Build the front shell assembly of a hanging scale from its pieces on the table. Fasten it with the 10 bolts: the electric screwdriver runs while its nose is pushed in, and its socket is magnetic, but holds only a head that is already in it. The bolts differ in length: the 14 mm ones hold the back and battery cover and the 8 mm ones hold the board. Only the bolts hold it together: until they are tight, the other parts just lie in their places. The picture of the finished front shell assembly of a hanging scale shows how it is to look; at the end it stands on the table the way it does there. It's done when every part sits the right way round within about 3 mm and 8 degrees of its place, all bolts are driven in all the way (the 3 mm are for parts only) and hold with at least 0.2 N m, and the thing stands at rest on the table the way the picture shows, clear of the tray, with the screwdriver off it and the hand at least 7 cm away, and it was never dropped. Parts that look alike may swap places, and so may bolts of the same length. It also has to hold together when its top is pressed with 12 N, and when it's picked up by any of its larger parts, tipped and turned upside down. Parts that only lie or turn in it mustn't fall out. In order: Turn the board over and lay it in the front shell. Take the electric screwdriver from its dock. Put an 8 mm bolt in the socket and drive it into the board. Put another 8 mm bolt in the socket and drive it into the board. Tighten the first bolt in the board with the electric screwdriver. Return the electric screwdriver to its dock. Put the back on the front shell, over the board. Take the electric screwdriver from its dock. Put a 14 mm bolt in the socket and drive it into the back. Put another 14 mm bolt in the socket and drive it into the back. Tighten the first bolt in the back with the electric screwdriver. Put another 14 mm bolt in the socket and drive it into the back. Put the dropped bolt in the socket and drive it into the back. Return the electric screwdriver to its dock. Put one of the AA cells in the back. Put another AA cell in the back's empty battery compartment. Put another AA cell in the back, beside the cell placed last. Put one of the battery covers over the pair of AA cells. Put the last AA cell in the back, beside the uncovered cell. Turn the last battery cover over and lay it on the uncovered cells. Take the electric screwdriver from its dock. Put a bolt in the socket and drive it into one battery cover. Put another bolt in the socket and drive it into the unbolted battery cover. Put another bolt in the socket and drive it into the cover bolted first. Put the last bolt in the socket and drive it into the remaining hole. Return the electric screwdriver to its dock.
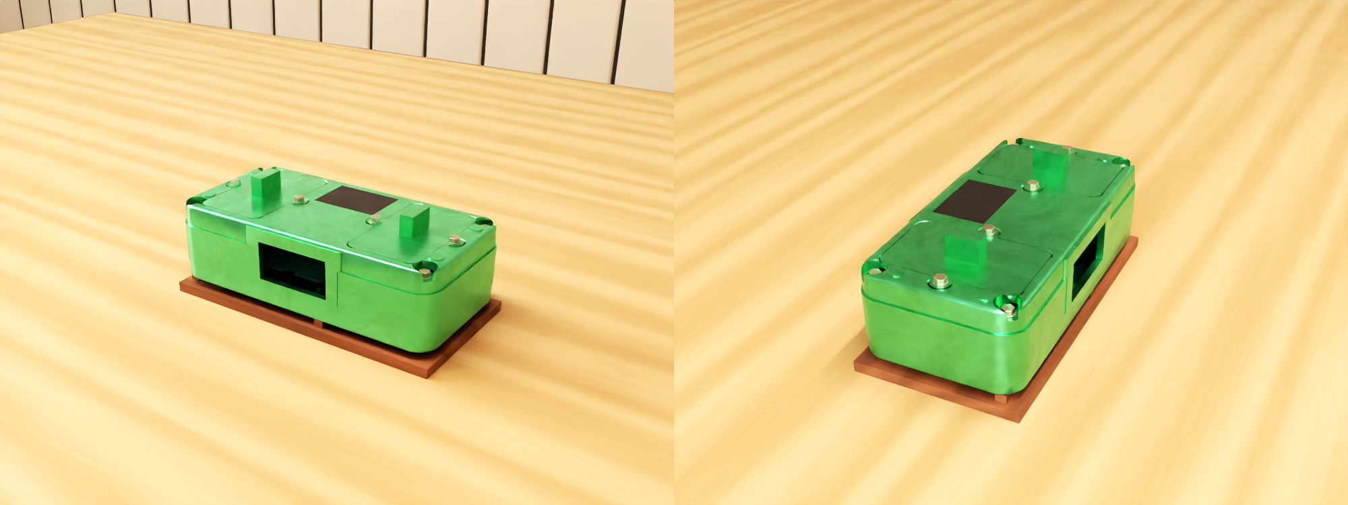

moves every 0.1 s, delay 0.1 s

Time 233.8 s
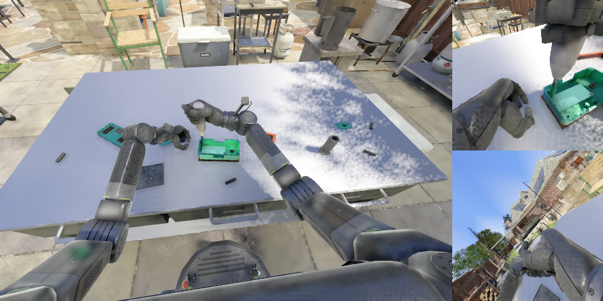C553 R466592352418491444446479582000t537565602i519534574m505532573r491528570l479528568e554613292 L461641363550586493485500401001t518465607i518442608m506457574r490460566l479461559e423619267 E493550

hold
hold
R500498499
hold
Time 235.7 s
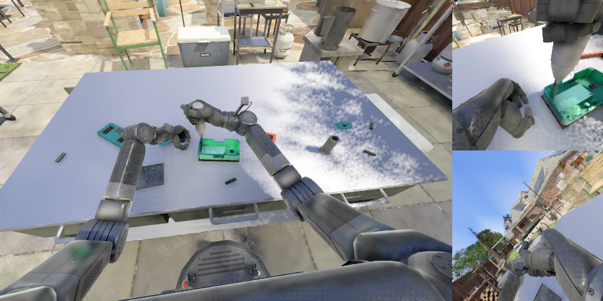C553 R466591351418490444446479582000t537565602i519534574m506532573r492528570l479528568e555614291 L461641363550586493485500401001t518465607i518442608m506457574r490460566l479461559e423619267 E493550

hold
Rr498512481
hold
hold
Rl498513480
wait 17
R500499499
hold
R501500499
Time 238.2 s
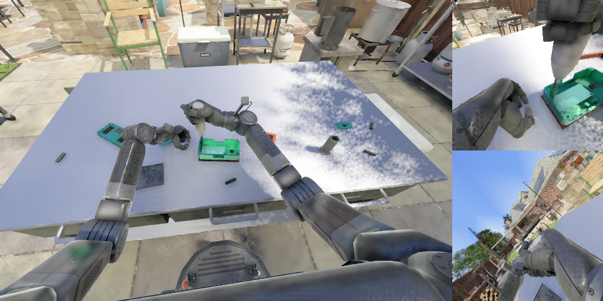C553 R466591351418490444446479582000t537565602i519534574m506532573r491528570l479528568e555614291 L461641363550586493485500401001t518465607i518442608m506457574r490460566l479461559e423619267 E493550

R501500498r499513480
R501500498
R501500499
R501500499
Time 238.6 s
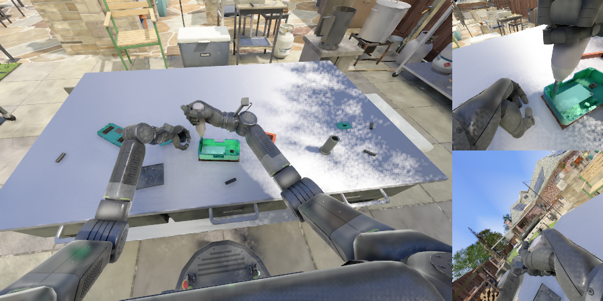C553 R466592351418490444446479582000t537565602i519534574m506532573r492528570l479528568e555614291 L461641363550586493485500401001t518465607i518442608m506457574r490460566l479461559e423619267 E493550

R501500499
R500500498
hold
R500500499
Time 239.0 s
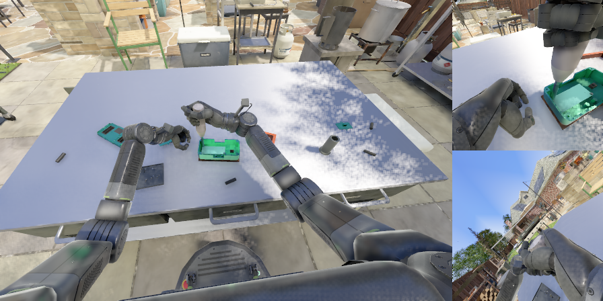C553 R466592351418491444446479582000t537565602i519534574m506532573r492528570l479528568e554614291 L461641363550586493485500401001t518465607i518442608m506457574r490460566l479461559e423619267 E493550

R500500499
R500498499
Rt497507496
R501498499
hold
Rl498513479
Rr498513481
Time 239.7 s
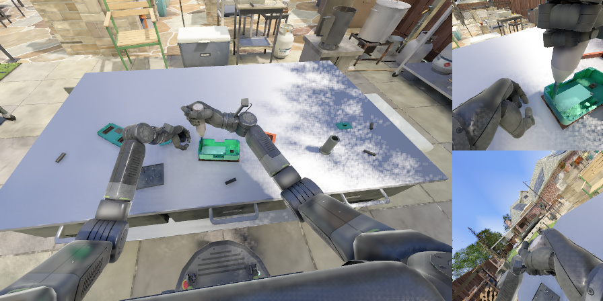C553 R466592351418491444446479582000t537565602i519534574m506532573r492528570l479528568e555614291 L461641363550586493485500401001t518465607i518442608m506457574r490460566l479461559e423619267 E493550

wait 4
R500499499
Rm499513483
Rl498513480
R500499498
hold
hold
R501499498
R502499499m500513483
Rr499513481
R501499500
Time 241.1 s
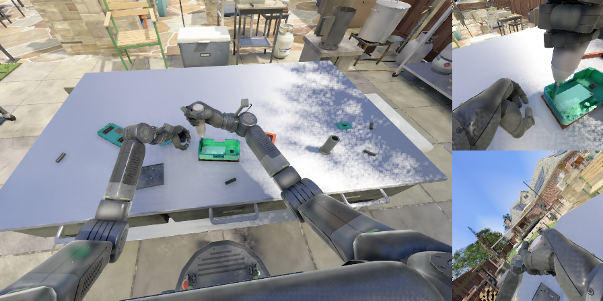C553 R466592350418491443446479581000t537565602i519534574m505532573r491528570l479528567e555614291 L461641363550586493485500401001t518465607i518442608m506457574r490460566l479461559e423619267 E493550

hold
R500499500
hold
R500498499
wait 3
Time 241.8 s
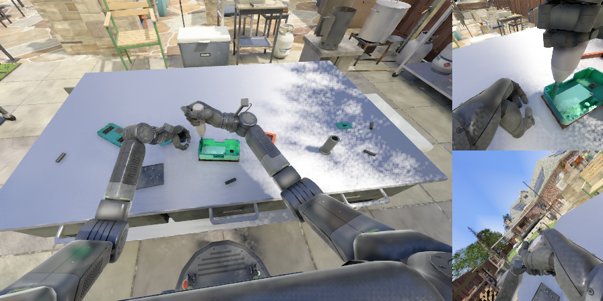C553 R466592351418491444446479582000t537565602i519534574m505532573r492528570l479528567e554614291 L461641363550586493485500401001t518465607i518442608m506457574r490460566l479461559e423619267 E493550

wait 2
Re476507490
hold
Rl499513480
hold
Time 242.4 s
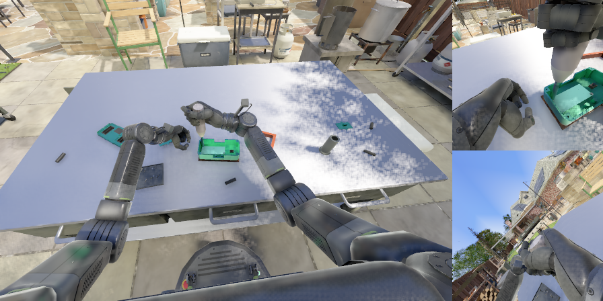C553 R466592351418490444446479582000t537565602i519534574m505532573r492528570l479528567e548616288 L461641363550586493485500401001t518465607i518442608m506457574r490460566l479461559e423619267 E493550

R501498499
hold
Rl498513480
hold
hold
Rr498513481l499513480
Rl498513480
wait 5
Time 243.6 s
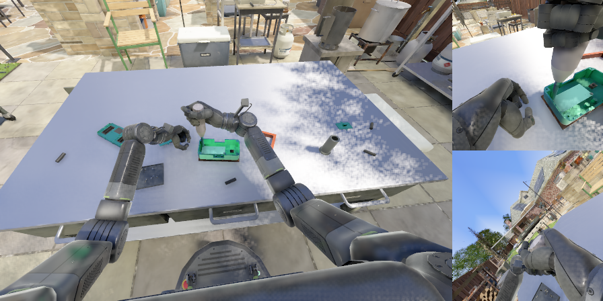C553 R466592351418491444446479582000t537565602i519534574m505532573r491528570l479528567e548616288 L461641363550586493485500401001t518465607i518442608m506457574r490460566l479461559e423619267 E493550

hold
R501499499
R501502499500500500500
R500505499
R500506499
R500505499499500500500
Rm500513482
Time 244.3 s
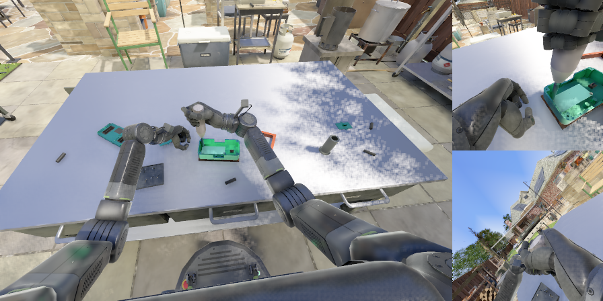C553 R466593351418491444446479582000t537565602i519534574m505532573r491528570l479528567e548616288 L461641363550586493485500401001t518465607i518442608m506457574r490460566l479461559e423619268 E493550

hold
R501504499499500501500
hold
hold
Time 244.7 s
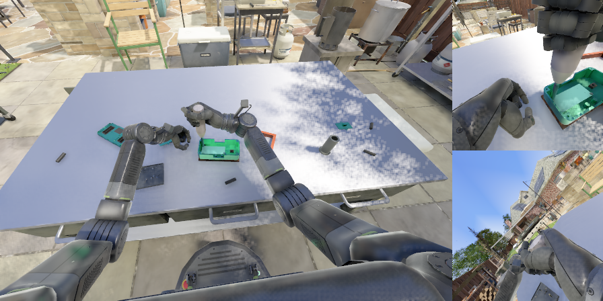C553 R466593351418491444446479582000t537565602i519534573m506532573r491528570l479528567e548616288 L461641363550586493485500401001t518465607i518442608m506457574r490460566l479461559e423619268 E493550

R500504499498499501500
Rl499513480
hold
hold
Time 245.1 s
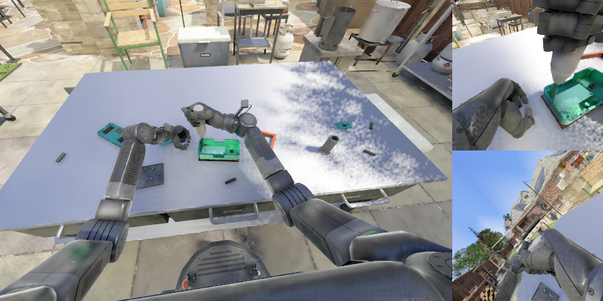C553 R466594351418491443446479581000t537565602i519534574m506532573r491528570l479528567e548616289 L461641363550586493485500401001t518465607i518442608m506457574r490460566l479461559e423619268 E493550

hold
hold
Rl498513481
hold
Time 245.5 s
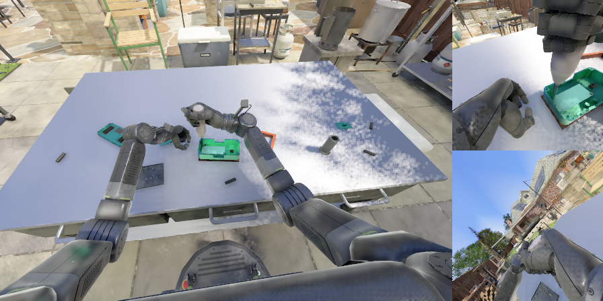C553 R466594351418491443446479581000t537565602i519534573m506532573r491528570l480528567e548616289 L461641363550586493485500401001t518465607i518442608m506457574r490460566l479461559e423619268 E493550

hold
hold
hold
hold
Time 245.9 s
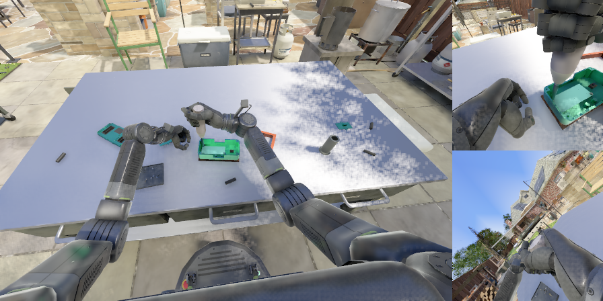C553 R466594351418491443446479581000t537565602i519534574m506532573r491528570l479528568e548616289 L461641363550586493485500401001t518465607i518442608m506457574r490460566l479461559e423619268 E493550

hold
Re480504490
hold
R500504499
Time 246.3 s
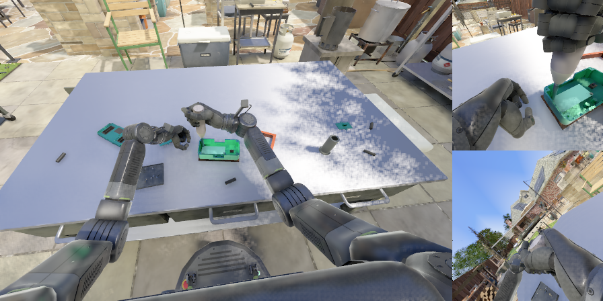C553 R466594351418491443446479581000t537565602i519534573m506532573r491528570l479528568e546616288 L461641363550586493485500401001t518465607i518442608m506457574r490460566l479461559e423619268 E493550

R500504499499500501500
hold
hold
hold
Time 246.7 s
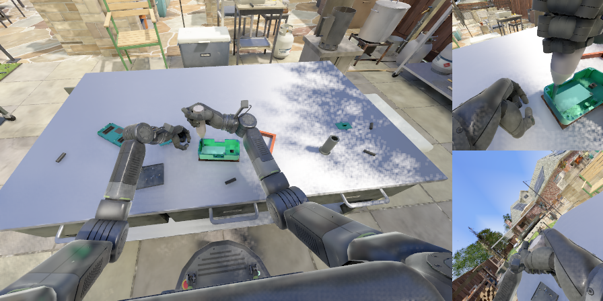C553 R466594351418491443446479581000t537565602i519534574m506532573r491528570l479528568e543617287 L461641363550586493485500401001t518465607i518442608m506457574r490460566l479461559e423619268 E493550

hold
R500504499
hold
Rr499513481
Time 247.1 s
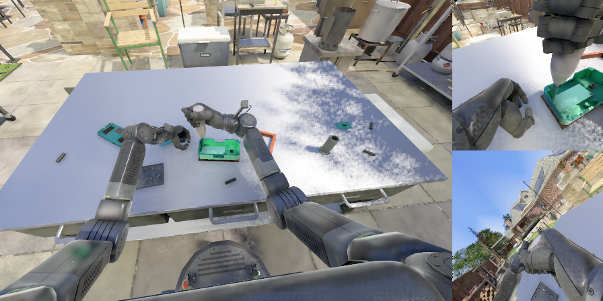C553 R466594351418491443446479582000t537565602i519534574m506532573r491528570l479528568e543617287 L461641363550586493485500401001t518465607i518442608m506457574r490460566l479461559e423619268 E493550

Rm499513483
Rl498513480
hold
hold
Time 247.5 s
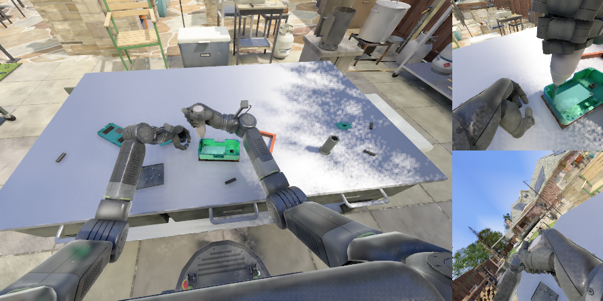C553 R466594351418491443446479581000t537565602i519534573m505532573r492528570l479528567e543616287 L461641363550586493485500401001t518465607i518442608m506457574r490460566l479461559e423619268 E493550

R501504499
hold
hold
hold
